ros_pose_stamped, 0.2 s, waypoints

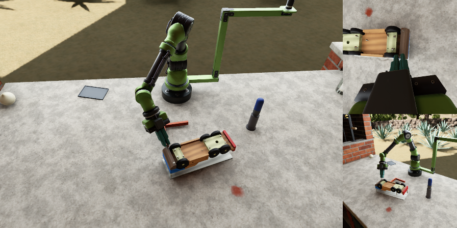R 435 -87 879, 46 36 -81, 49 -86 -11, 6. Camera 1060 -115 1685, -70 6 -71, 7 100 1
pose: {position: {x: 0.4352, y: -0.0871, z: 0.8789}, orientation: {x: -0.925, y: -0.229, z: -0.277, w: 0.126}}
gripper: {position: 0.0060}

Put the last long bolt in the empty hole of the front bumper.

pose: {position: {x: 0.4353, y: -0.0879, z: 0.8789}, orientation: {x: -0.924, y: -0.225, z: -0.278, w: 0.136}}
gripper: {position: 0.0001}
